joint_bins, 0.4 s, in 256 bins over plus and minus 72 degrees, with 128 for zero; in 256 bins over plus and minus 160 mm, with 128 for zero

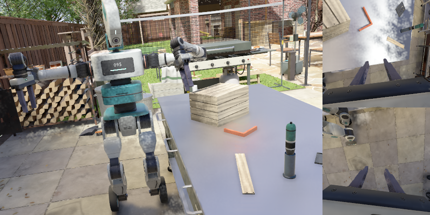R joints 91 71 -65 86 -91 116 -57, 431 -480 1038, 0 0 -100, 95 -31 0, 62. L joints 97 75 -75 117 -102 90 141, 490 372 1049, 49 9 -87, 85 15 50, 55. Torso joints 332. Base. Camera 1885 66 1380, -95 10 -29, 13 99 -11

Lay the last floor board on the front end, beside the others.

128 128 128 128 128 128 128 123 128 128 128 128 128 128 128 110 128 226 128 128
